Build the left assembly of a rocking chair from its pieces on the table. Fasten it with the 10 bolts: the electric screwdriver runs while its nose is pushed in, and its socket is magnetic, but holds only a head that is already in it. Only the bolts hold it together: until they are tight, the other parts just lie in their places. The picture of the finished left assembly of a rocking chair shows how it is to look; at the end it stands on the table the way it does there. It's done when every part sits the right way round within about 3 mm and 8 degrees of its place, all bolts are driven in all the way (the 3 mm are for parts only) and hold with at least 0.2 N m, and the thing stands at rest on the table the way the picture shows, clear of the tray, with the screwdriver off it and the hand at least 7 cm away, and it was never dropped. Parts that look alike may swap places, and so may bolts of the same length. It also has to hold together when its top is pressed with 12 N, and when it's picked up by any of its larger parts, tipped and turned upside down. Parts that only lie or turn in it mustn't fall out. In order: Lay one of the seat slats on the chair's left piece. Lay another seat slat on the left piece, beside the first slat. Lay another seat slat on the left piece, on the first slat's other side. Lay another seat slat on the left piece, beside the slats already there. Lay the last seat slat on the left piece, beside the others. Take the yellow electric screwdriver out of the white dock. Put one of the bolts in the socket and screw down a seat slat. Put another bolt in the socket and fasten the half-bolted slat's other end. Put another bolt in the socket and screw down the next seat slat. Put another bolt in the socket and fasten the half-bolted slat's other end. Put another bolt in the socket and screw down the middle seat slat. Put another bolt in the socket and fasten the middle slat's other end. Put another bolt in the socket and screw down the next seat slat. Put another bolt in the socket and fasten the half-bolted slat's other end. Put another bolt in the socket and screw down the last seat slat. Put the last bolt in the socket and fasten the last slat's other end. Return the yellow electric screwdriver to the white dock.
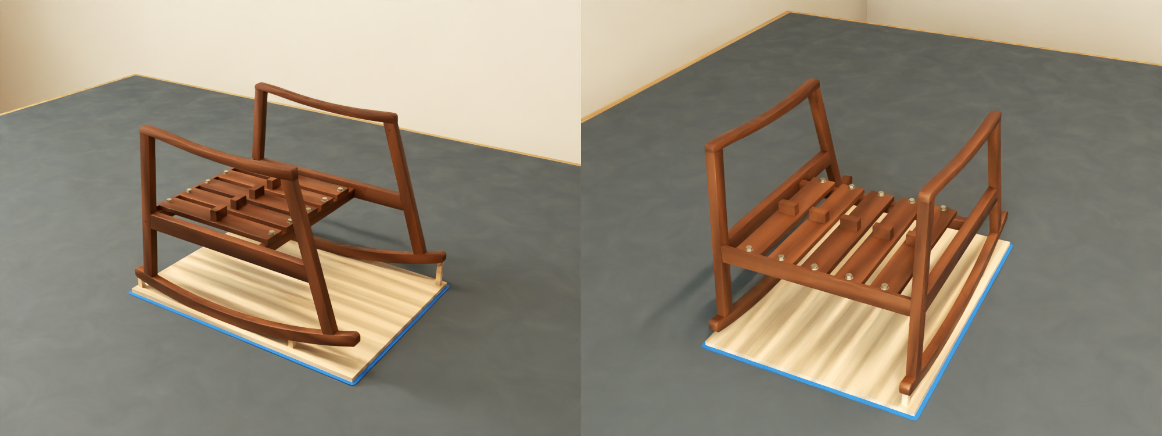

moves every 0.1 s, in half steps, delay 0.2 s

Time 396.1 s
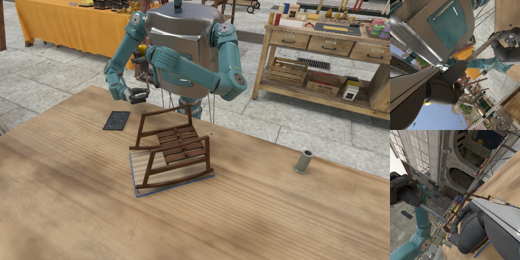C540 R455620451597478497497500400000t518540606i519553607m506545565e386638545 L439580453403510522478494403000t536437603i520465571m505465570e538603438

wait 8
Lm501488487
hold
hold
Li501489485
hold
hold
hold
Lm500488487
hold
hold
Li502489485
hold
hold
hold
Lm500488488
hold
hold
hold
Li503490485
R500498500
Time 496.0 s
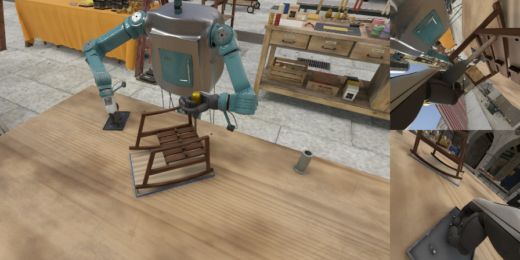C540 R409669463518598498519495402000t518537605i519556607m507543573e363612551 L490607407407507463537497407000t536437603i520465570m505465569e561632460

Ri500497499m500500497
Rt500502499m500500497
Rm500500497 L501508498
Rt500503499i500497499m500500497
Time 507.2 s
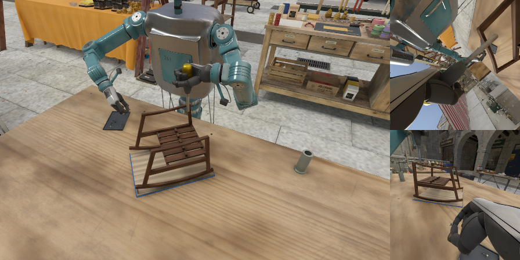C540 R426648458564577503512494401000t518540605i519553607m507545566e364613547 L480581414408506462538497408000t535437603i520464570m506465569e556624452

R519486494504504465500 L455472534500496500500
R519486494503504465500 L453480536500496500500
R521488495503504465500 L453486536e487500495
R523488496503504465500 L452492538500496500500
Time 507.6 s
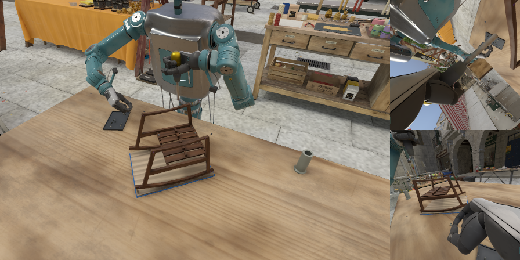C540 R431644457581558504508495400000t518540605i519553607m507545566e367618548 L470575421409506459541498409000t536437603i520464570m506465569e552624450

R521486495502502467500 L451496539500496500500i502490485
R521486495502502467500e521530501 L450498541
R523486496503504465500 L449500539502498501500
R525486496503504465500 L449500539502496501500
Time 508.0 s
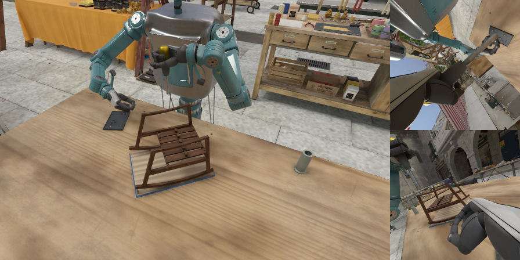C540 R436640456593536503505495400000t518540605i519553607m507545566e371625548 L460574429410506457543498410000t536437603i520464570m506465569e548624449

R525486496503504465500 L449500539m499488489
R526484495500504466500 L450500537
R529480492500502466500 L453500536501498498500
R533478491500502466500 L458500533m500488489
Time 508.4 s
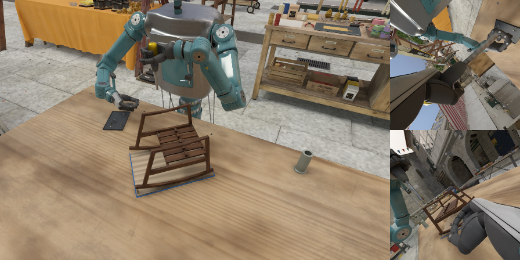C540 R442636455599511500501495400000t518540605i519553607m507545566e378633549 L449574437411505455545499411000t536437603i520464570m505465569e542625449

R539474493500504466500 L466506528i501490485
R543468493502504467500 L477510521500500500500
R546460491501502468500 L489514513
R541456492500502477500 L496514505
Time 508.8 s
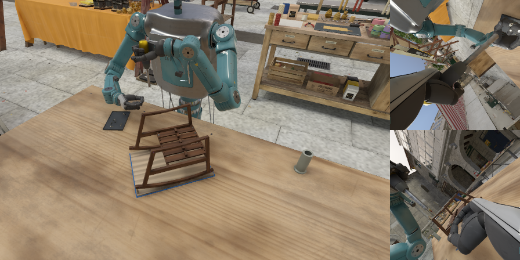C540 R450629453599486498498496400000t518540605i519553607m507545566e388641548 L441576443412506454546499411000t536437603i519464570m505465569e537626449

R526460495500502487500 L500512500m501488489
R511470500500502496500 L500510500
R502480501 L500506500i502490485
R500490500 L500504500
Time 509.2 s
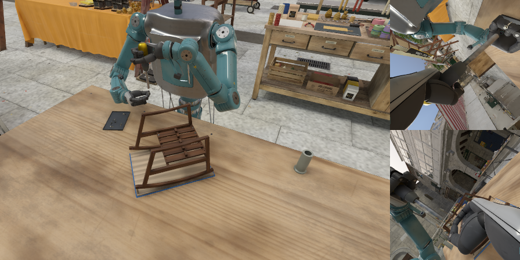C540 R455621451597475497496496400000t518540605i519553607m507545566e391643546 L441578444411506454546499411000t535437603i519464570m505465569e537627451

R500494500
R500498500e494494498
hold
Li502490485
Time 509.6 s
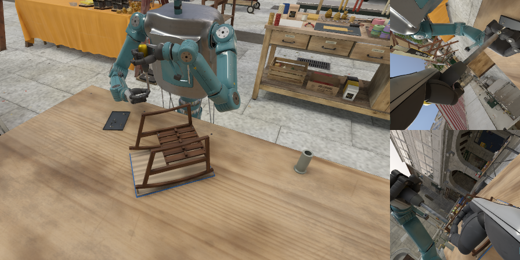C540 R456619451597475497496496400000t518540605i519553607m507545566e390642546 L441579444411506454546499411000t535437603i519464570m506465569e538628451

hold
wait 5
Rt501502499
Lm500488490
hold
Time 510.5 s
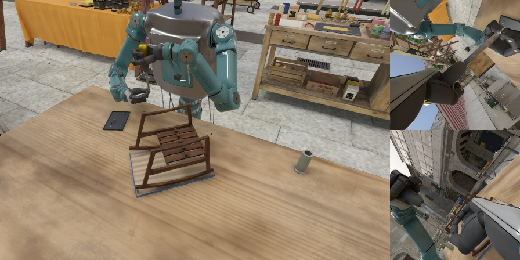C540 R455619451597475497496496400000t518540605i519553607m507545566e390642546 L441579444411506454546499411000t535437603i520464570m506465569e538628451

Ri500498499
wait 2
Lm500488489
Rt500502499
hold
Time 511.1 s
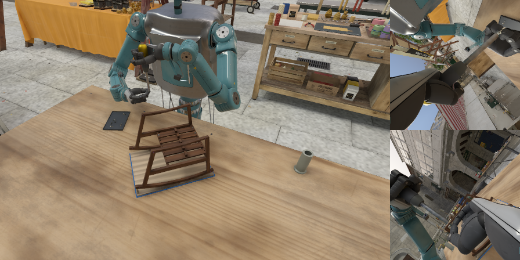C540 R455619451597475497496496400000t518540605i519553607m507545566e390642546 L441579444411506454546499411000t535437603i520464570m505465569e538628451

Li503490485
hold
hold
hold
Li502490485
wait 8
R500498500503502499500
R502496501503506499500
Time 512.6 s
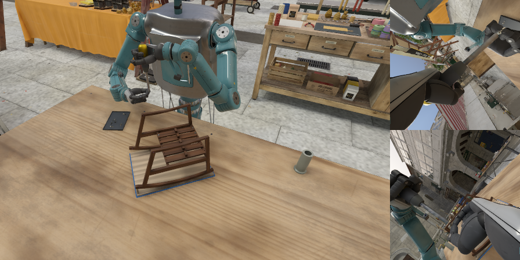C540 R455619451597475497496496400000t518540605i519553607m507545566e390642546 L441579444411506454546499411000t536437603i520464570m505465569e538628451

R501494503504508501500
R501496503504508501500
R500496500504506501500 Li501490485
R500496500504506501500
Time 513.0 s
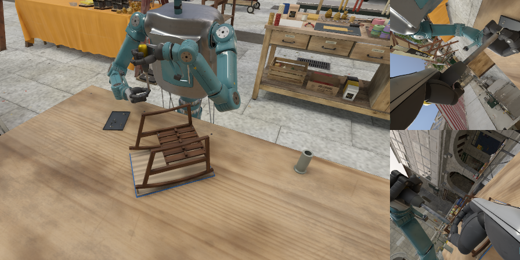C540 R456618451597476492491498400000t518540605i519553607m507545566e388641547 L441579444411506454546499411000t536437603i520464570m505465569e538628451

R500496500502506501500
R500496500502506501500
R500498500500506500500
R497498501
